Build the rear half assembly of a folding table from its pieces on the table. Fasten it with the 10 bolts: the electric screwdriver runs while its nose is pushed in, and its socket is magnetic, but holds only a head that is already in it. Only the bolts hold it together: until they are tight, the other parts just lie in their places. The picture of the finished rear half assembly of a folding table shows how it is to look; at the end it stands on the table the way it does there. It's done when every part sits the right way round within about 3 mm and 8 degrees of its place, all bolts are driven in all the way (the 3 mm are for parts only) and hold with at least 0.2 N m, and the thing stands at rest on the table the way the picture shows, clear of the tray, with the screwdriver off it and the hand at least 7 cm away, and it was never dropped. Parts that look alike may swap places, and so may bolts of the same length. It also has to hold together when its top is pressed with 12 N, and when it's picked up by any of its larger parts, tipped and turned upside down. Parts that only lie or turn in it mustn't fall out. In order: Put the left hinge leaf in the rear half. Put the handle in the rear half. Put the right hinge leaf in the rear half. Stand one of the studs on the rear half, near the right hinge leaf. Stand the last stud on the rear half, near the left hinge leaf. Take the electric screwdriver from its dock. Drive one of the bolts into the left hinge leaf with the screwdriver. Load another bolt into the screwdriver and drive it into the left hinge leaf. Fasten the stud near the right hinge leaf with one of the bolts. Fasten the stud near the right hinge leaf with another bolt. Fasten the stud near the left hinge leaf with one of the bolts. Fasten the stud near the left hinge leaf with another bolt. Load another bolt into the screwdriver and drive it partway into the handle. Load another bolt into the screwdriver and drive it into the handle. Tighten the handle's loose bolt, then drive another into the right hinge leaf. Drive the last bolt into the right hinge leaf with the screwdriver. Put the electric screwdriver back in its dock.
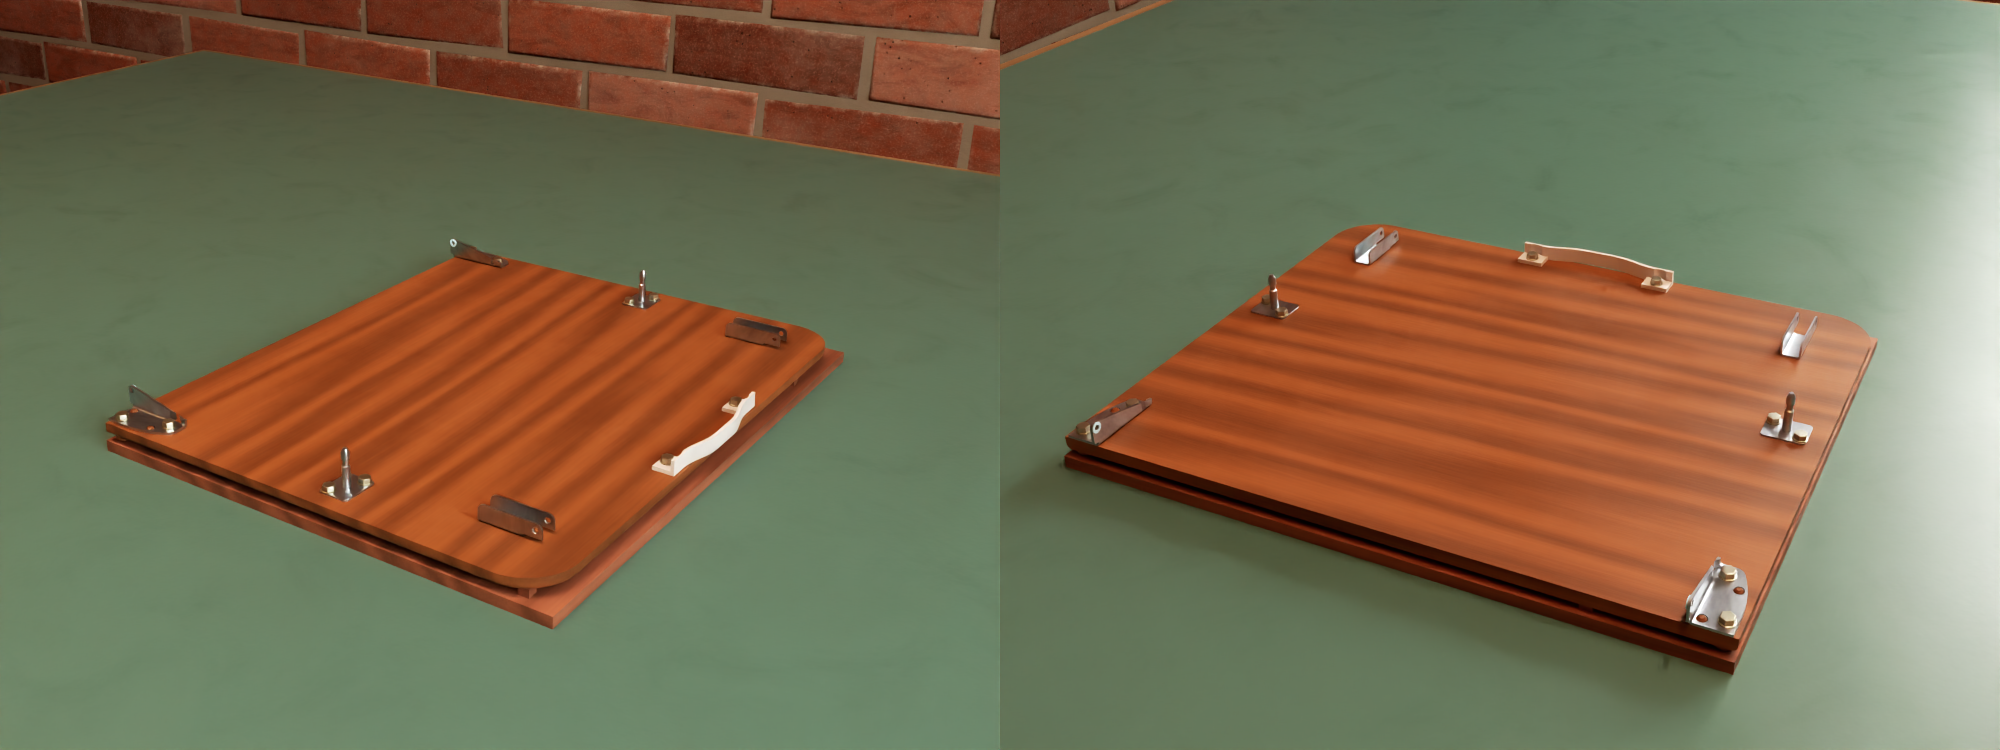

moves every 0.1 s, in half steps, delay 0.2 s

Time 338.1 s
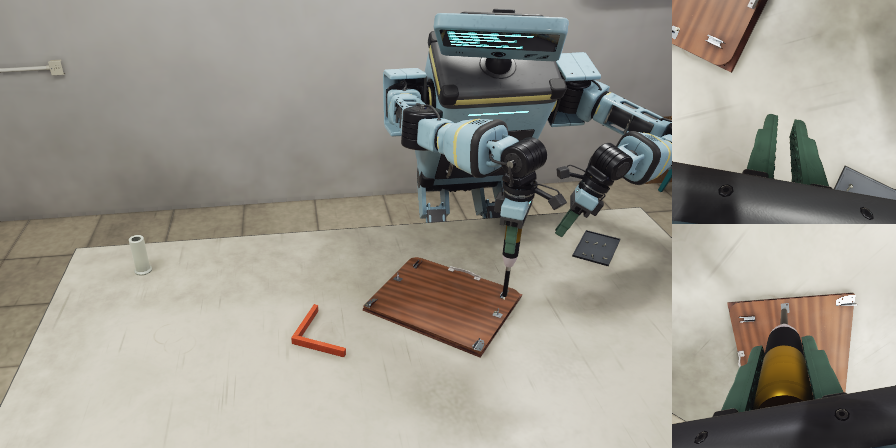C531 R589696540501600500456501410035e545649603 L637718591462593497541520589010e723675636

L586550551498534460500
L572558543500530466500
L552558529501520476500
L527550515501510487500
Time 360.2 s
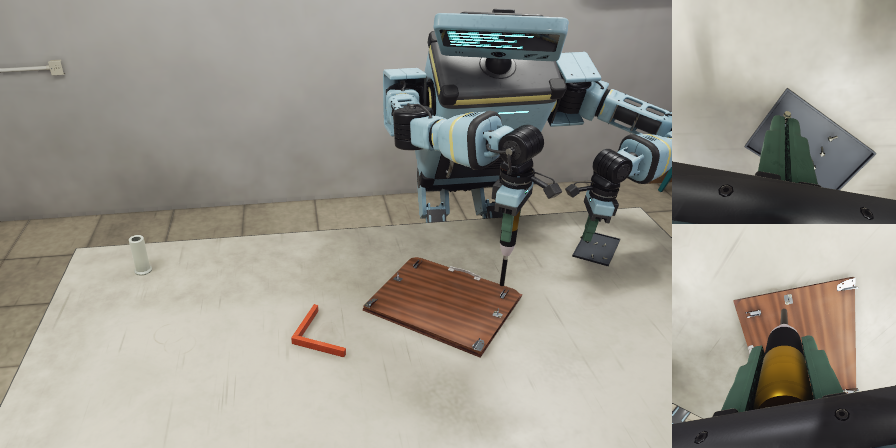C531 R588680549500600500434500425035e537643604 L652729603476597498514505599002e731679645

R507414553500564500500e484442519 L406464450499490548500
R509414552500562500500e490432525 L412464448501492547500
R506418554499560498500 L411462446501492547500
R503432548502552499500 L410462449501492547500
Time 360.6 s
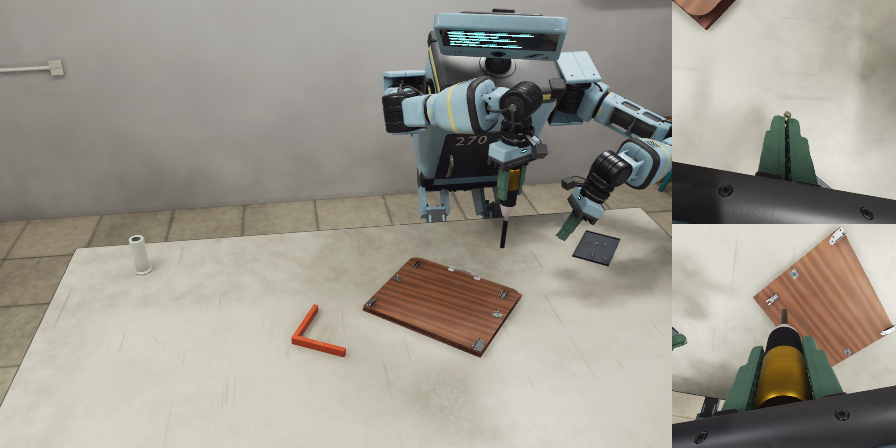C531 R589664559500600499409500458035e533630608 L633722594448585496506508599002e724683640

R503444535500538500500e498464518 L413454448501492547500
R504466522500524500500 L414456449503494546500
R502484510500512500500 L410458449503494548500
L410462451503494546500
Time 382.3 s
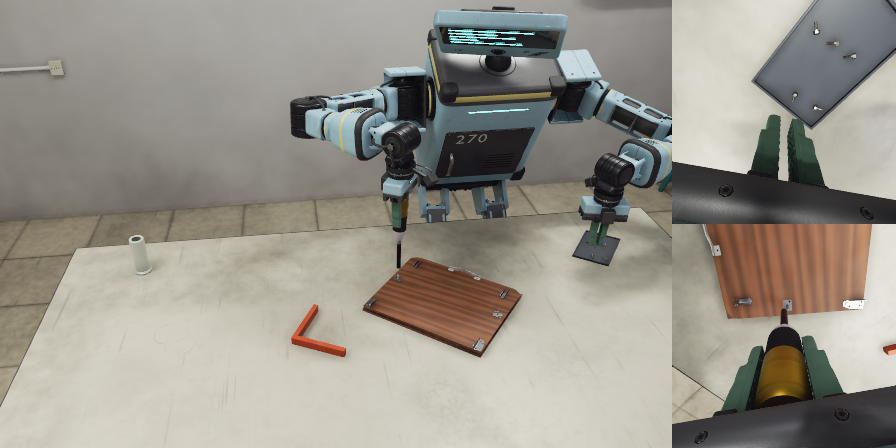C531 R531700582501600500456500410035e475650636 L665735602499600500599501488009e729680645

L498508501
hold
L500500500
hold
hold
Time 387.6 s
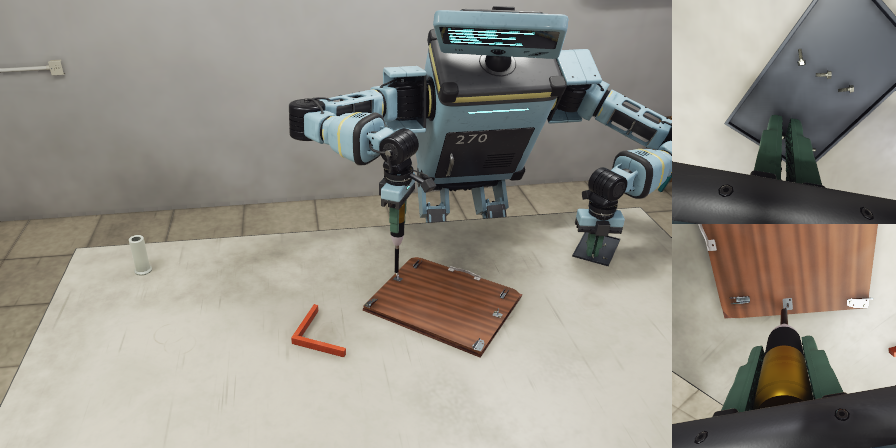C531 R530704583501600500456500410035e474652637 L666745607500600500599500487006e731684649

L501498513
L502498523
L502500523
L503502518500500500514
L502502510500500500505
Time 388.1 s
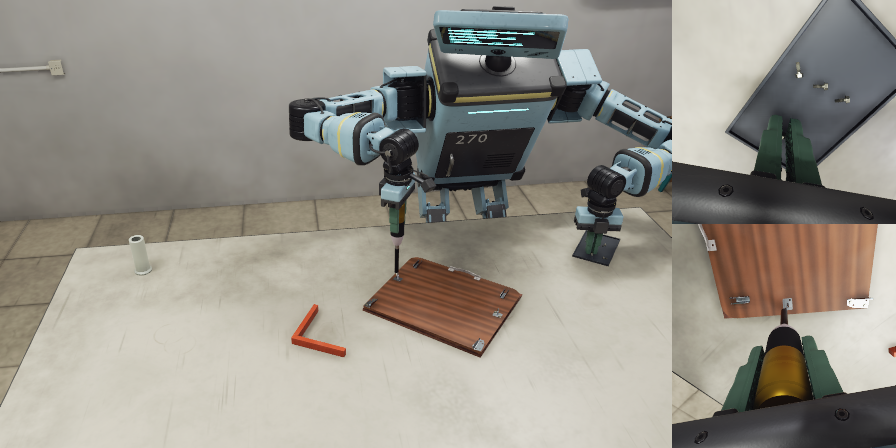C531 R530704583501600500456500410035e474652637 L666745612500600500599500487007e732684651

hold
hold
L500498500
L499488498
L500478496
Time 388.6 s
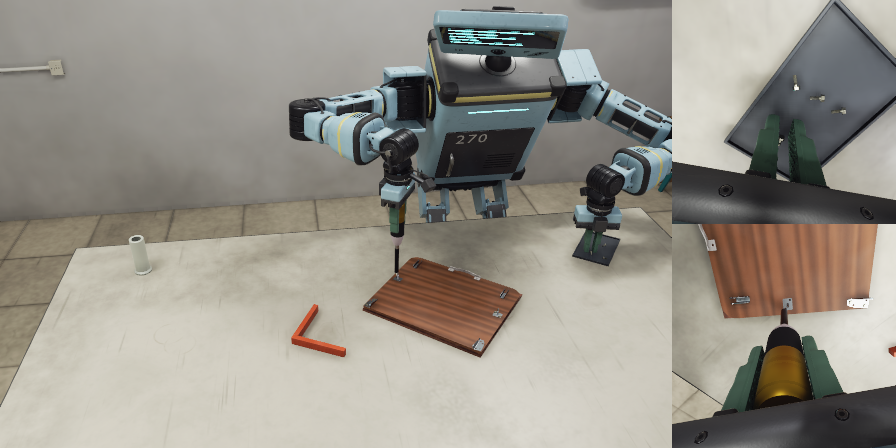C531 R530704583501600500456500410035e474652637 L666745612500600500599500487011e733684651

L499472485500500500503
L498474479
L496478478
L497486482500502500495
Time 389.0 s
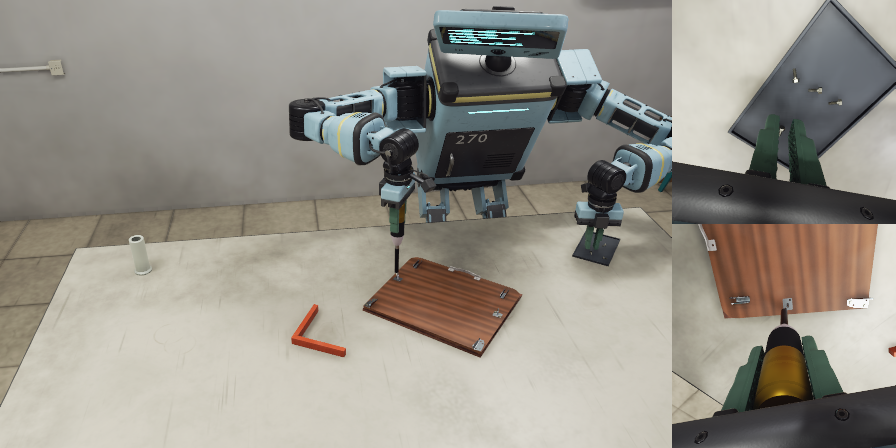C531 R530704583501600500456500410035e474652637 L666740610500600500599500487014e732682650

hold
hold
L500500500
hold
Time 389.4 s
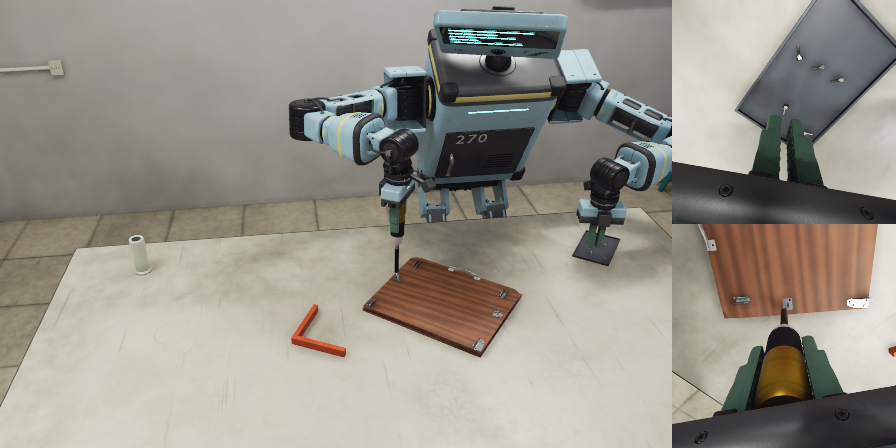C531 R530704583501600500456500410035e474652637 L666738607500600500599500486008e731682648

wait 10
R500500500
R501500497
R501502497
hold
R500502500
R499500498
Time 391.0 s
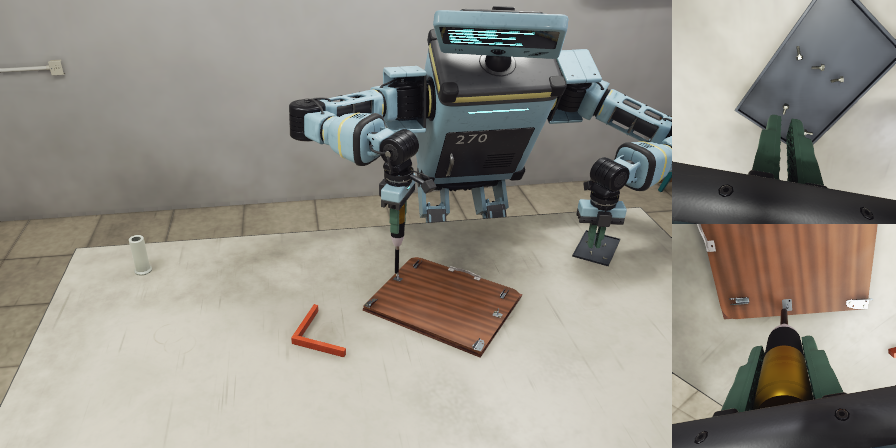C531 R530705583501600500456500410035e474652637 L666738607500600500599500486008e731682648

R499500498
hold
hold
hold
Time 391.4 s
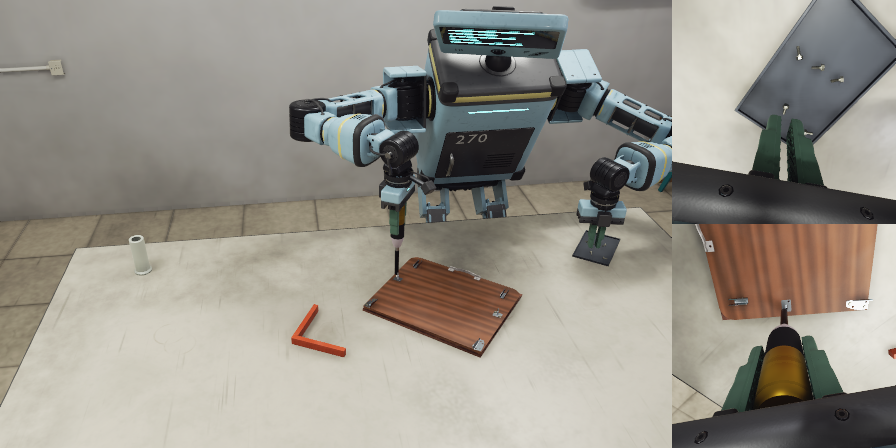C531 R530705583501600500456500410035e474653637 L666738607500600500599500486008e731682648

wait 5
R499500503
R499502503
R498504501
R498504501
R499502503
R501502502
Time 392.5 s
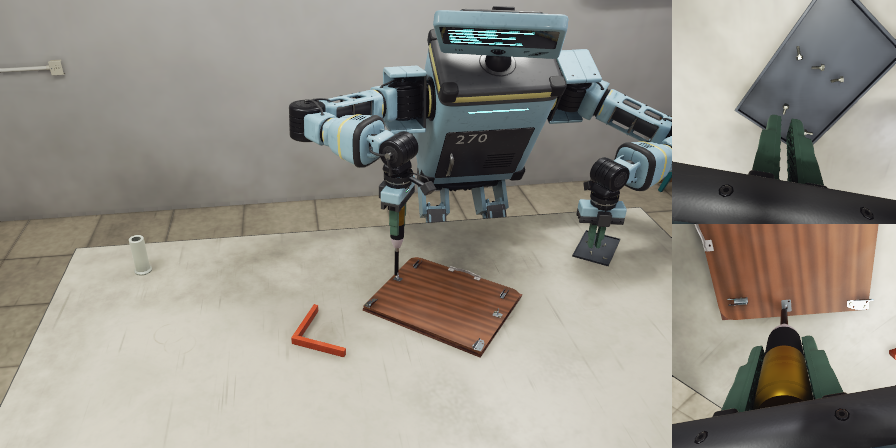C531 R529706583501600500456500410035e474653637 L666738607500600500599500486008e731682648

hold
hold
R499500503
hold
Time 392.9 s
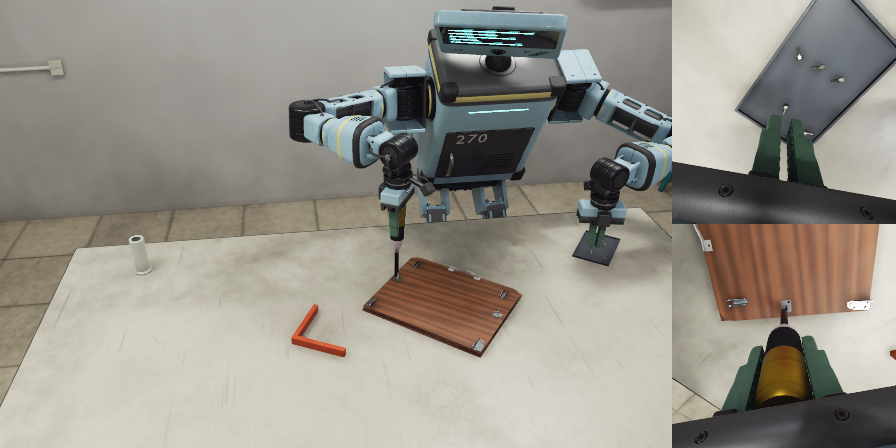C531 R529707583501600499456500410035e474653637 L666738607500600500599500486008e731682648

hold
hold
hold
hold
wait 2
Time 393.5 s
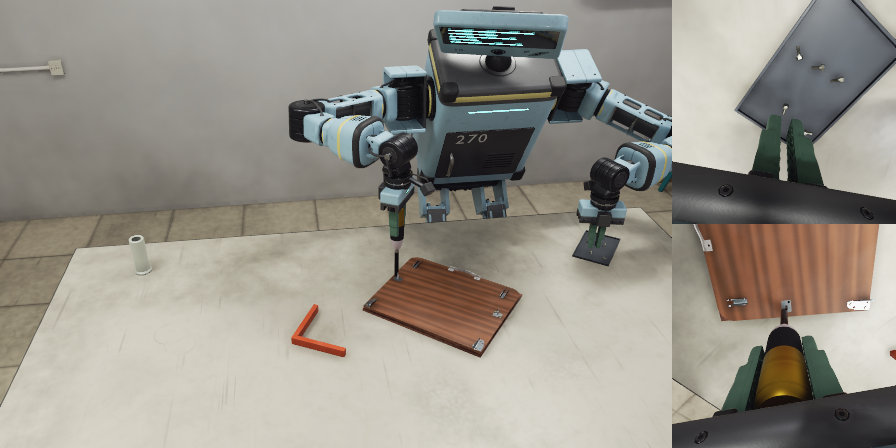C531 R529707583501600499456500410035e474653638 L666738607500600500599500486008e731682648

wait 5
R498502501 L499506498500506500500
R499506503 L499514496500516500500
R499510503 L499522496500520500500
R501514502 L499528498500514500500
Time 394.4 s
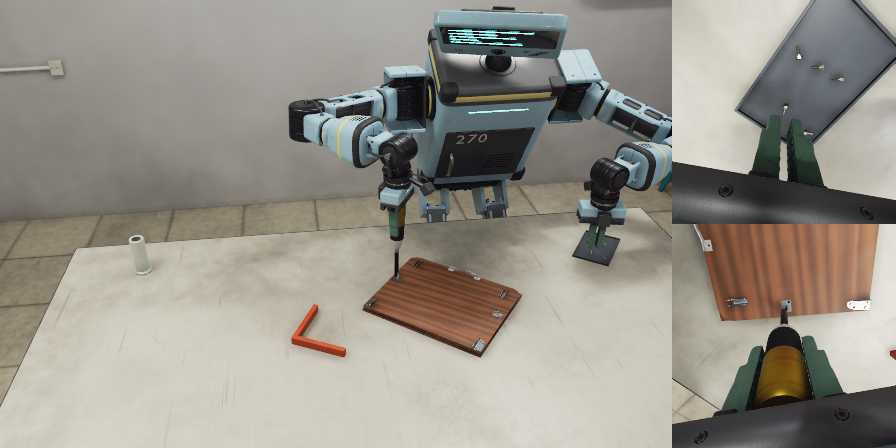C531 R529707583501600499456500410035e473653638 L666739607500600500598500483008e731682648

R501512502 L497526499500506500500
R501510502 L497516499
R499510503 L497508499
R498512501 L499508498
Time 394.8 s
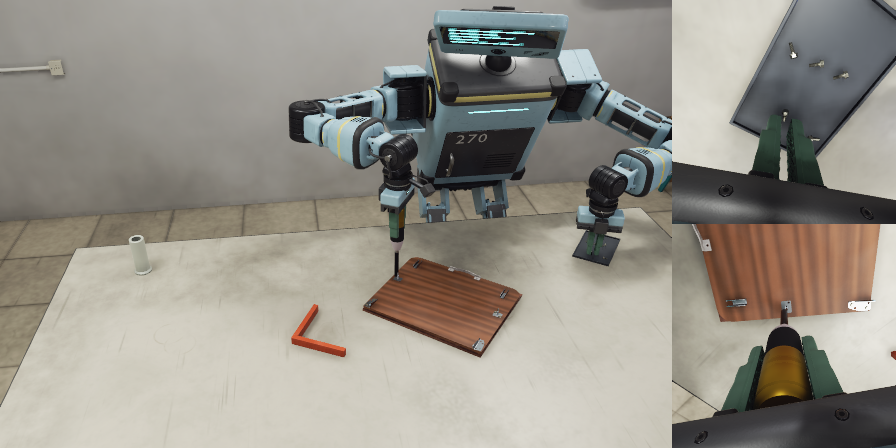C531 R529708583501600499456499410035e474654637 L665744607500600500597500474008e730684648

hold
L499504498
L500502500500500500492
hold
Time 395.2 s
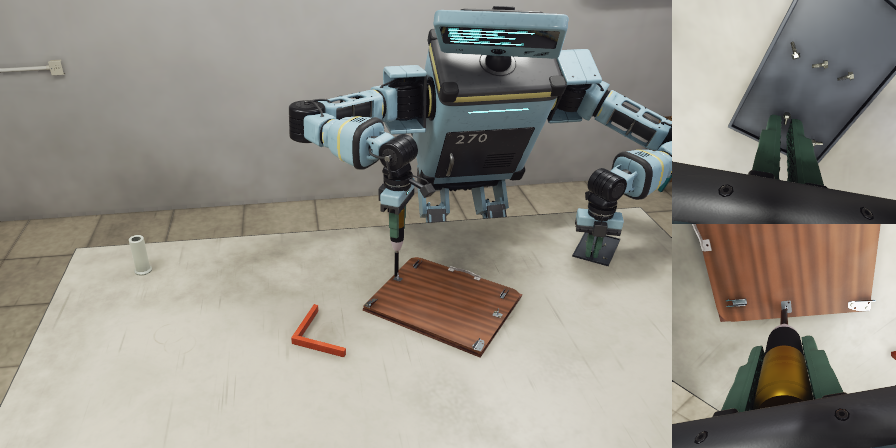C531 R529708583501600499456499410035e474654637 L665745607500600500597500474008e730684648

hold
R501510502 L499502498
hold
hold
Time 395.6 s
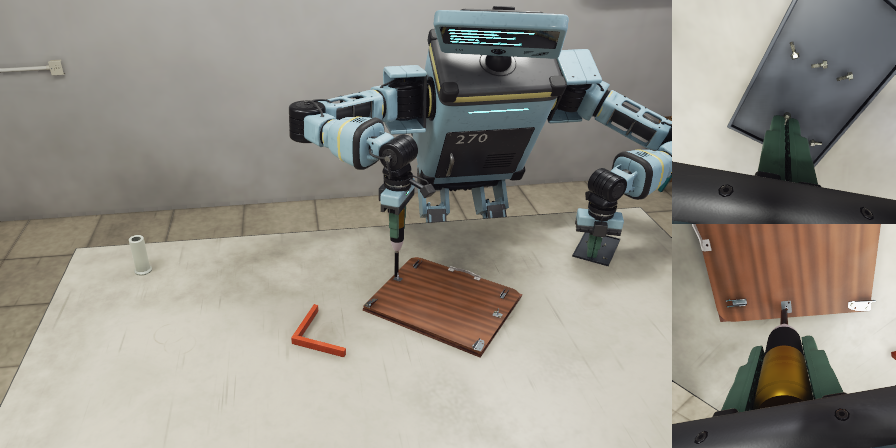C531 R529708583501600499456499410035e474654637 L666745607500600500597500474002e730684648

hold
hold
hold
R498510501
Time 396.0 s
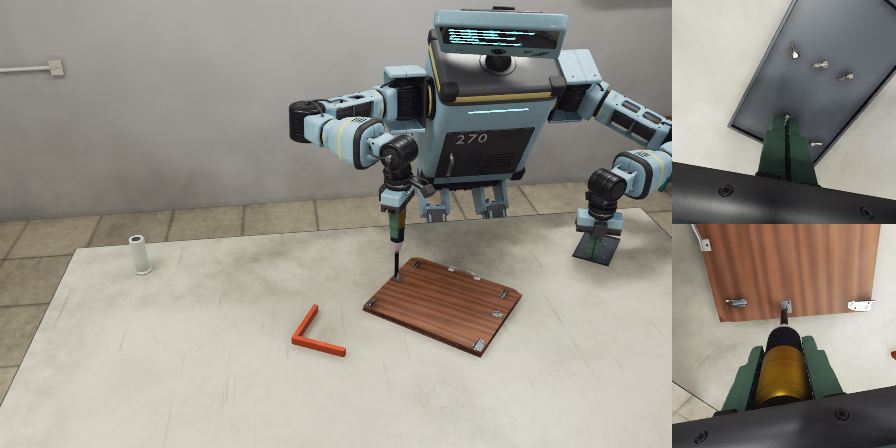C531 R529708583501600499456499410035e474654637 L665745606500600500597500474002e730684648

hold
hold
R500510500
hold
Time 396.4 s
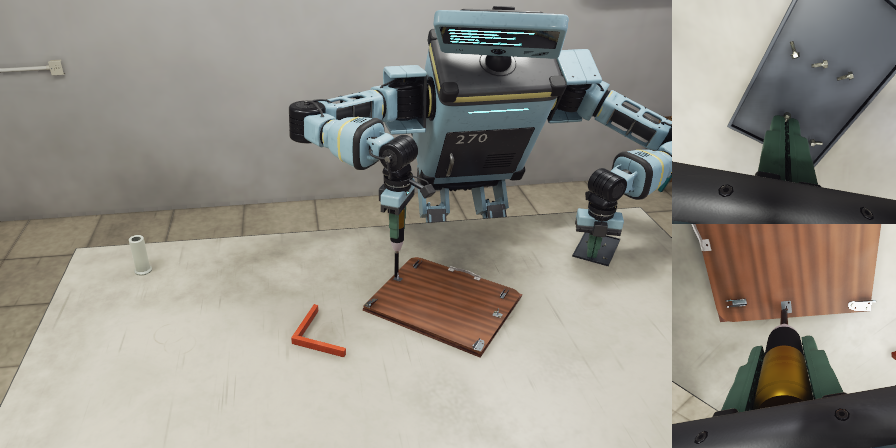C531 R529708583501600499456500410035e474654637 L665745606500600500597500474002e730684648

hold
hold
R500512500
hold
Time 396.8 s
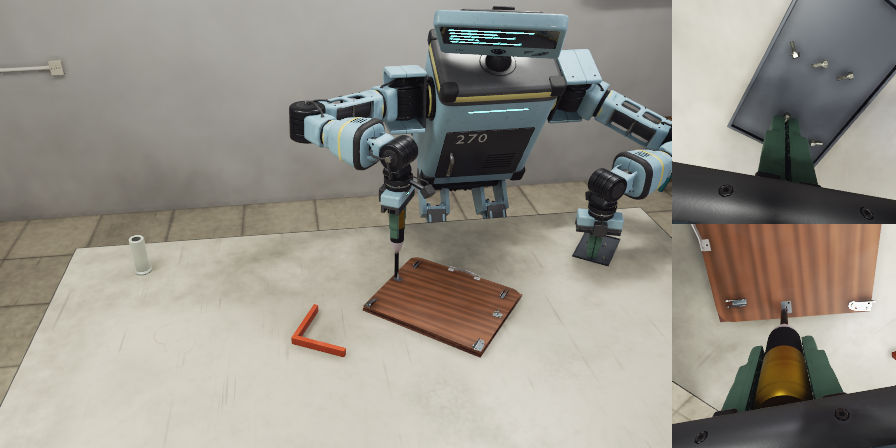C531 R529708583501600499456500410035e474654637 L665745606500600500597500474002e730684648

hold
hold
hold
hold
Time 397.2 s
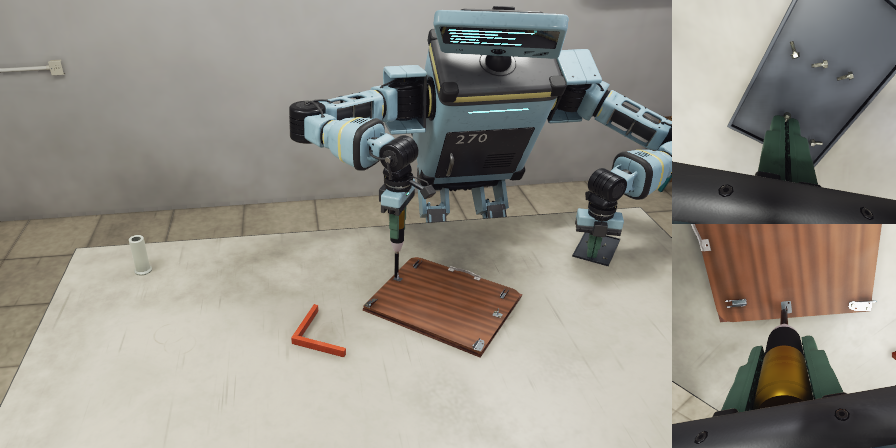C531 R529708583501600499456500410035e474654637 L665745606500600500597500474002e730684648

hold
hold
hold
hold
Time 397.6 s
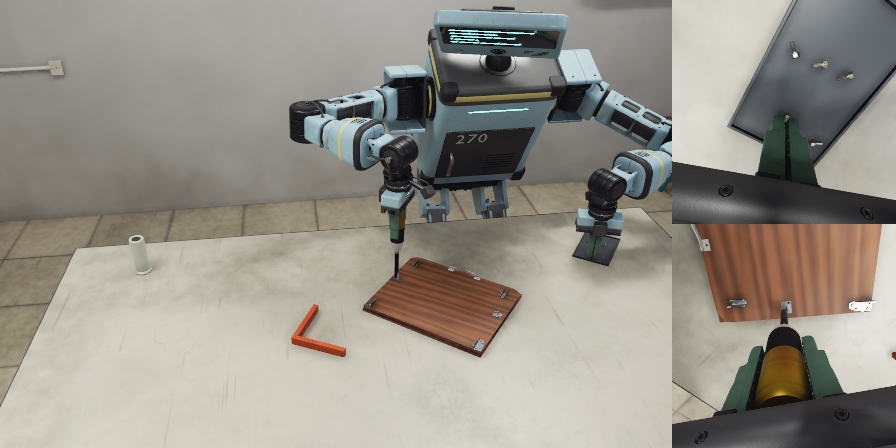C531 R529709583501600499456500410035e474654637 L665745606500600500597500474002e730684648

R499510503
hold
hold
hold
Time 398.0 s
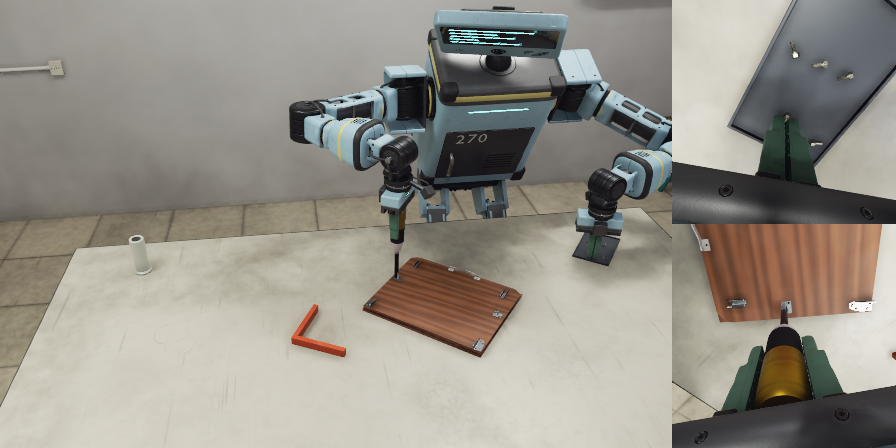C531 R529709583501600499456499410035e474654637 L665745606500600500597500474002e730684648

hold
hold
hold
hold
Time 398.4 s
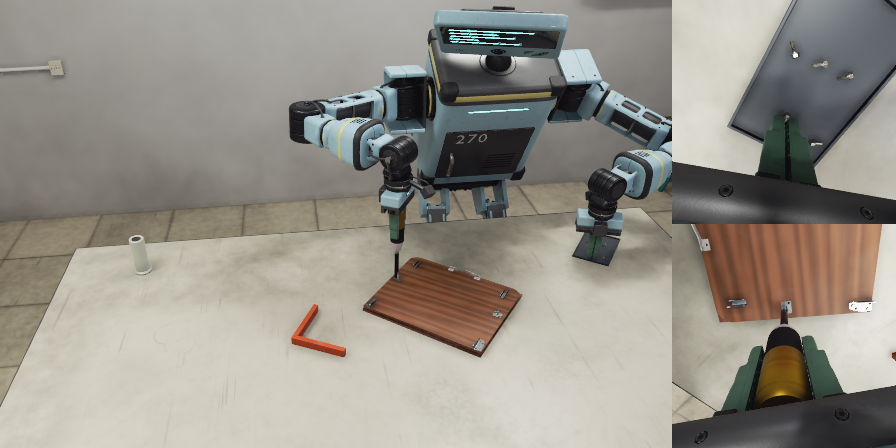C531 R529709583501600499456499410035e474654637 L665745606500600500597500474002e730684648

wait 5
R500502500502496499500
R501496502502492499500
R501494502502488499500
R501496502502488499500
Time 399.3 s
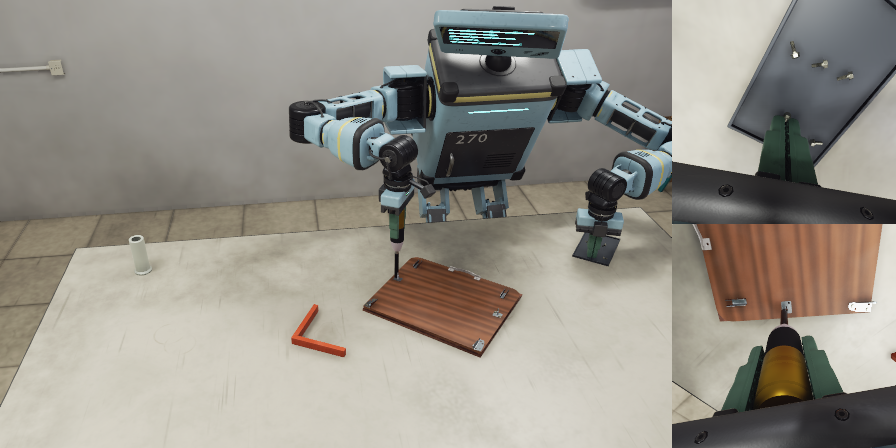C531 R529708583501600499460499408035e474654637 L665745606500600500597500474002e730684648

R500496500503500501500
R501494502503508501500
R501494502502500499500
R500492500500492500500
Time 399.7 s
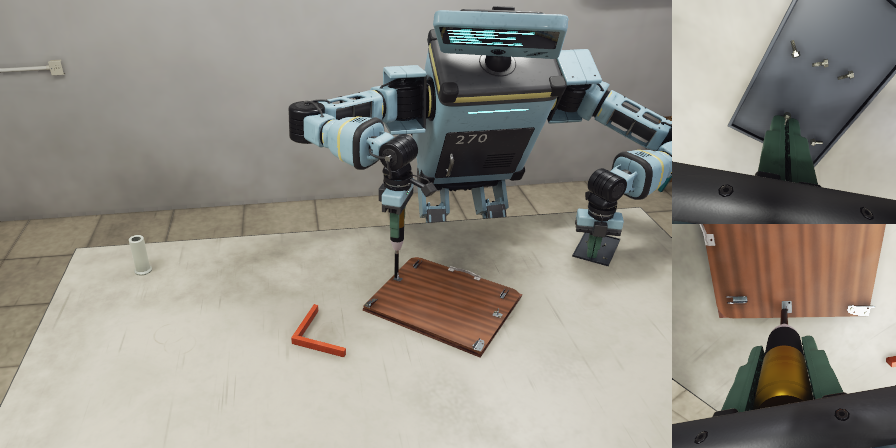C531 R529708583501600500460500408035e474654637 L665745606500600500597500474002e730684648

R500492500500500500500
R499492498501510502500
R499492498501506502500
R500492500500498500500
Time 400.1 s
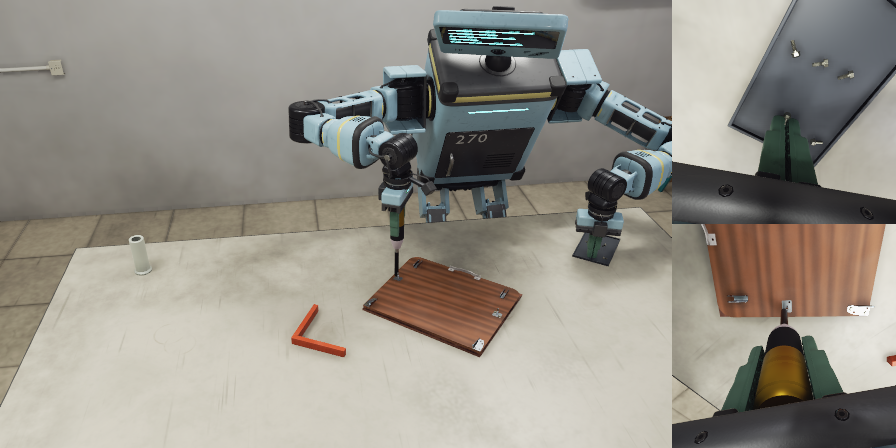C531 R529706583501600500459500409035e474654637 L665745606500600500597500474002e730684648

hold
R500498500
hold
hold
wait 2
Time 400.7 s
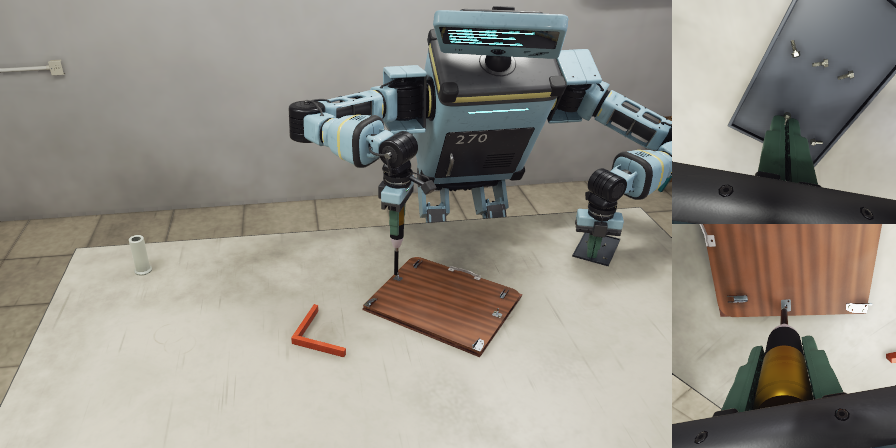C531 R529706583501600500460500408035e474654637 L665745606500600500597500474002e730684648

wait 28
R500494500 L500498500
R502478499 L500482500
R506456498500502500500 L495462498499496503500
R518432495500508500500e514470486 L477444490500484511500
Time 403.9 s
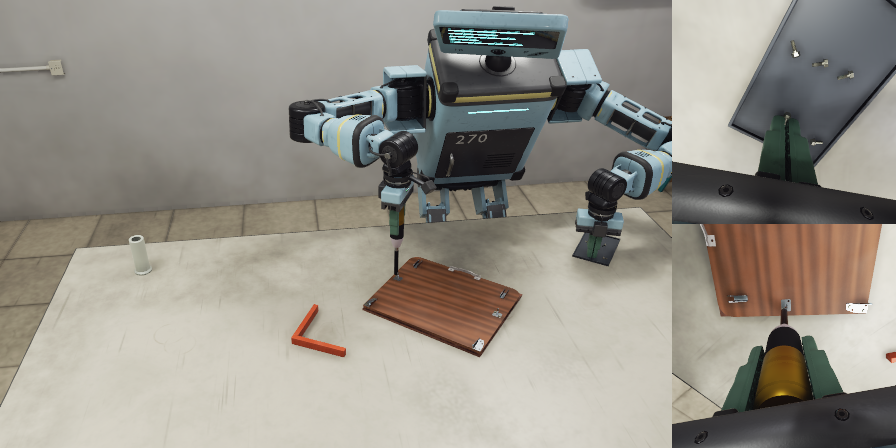C531 R529703583501600500460500408035e474653637 L665743606499600500597500475002e730684648

R533418492500516500500 L458438480502472521500
R556424485500528500500 L442450473503460529500
R575438484500538500500e552464452 L435466469505454535500
R585436482500544500500 L431470464507452536500
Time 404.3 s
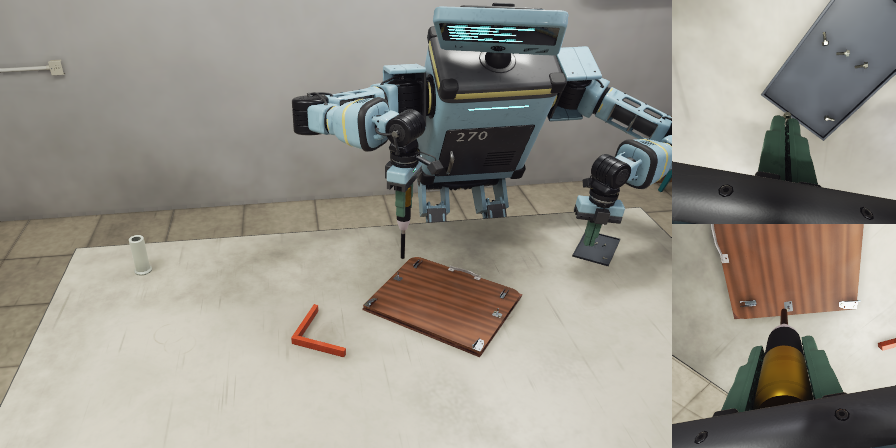C531 R539687581501600500446501416035e479646632 L655731602483599499598517499002e729681646

R583436483500544500500 L431470464512452536500
R587434482498544501500 L429468465514452535500e480510486
R587440482500544500500 L430474469516454537500
R586440480500544500500 L430472469519456538500
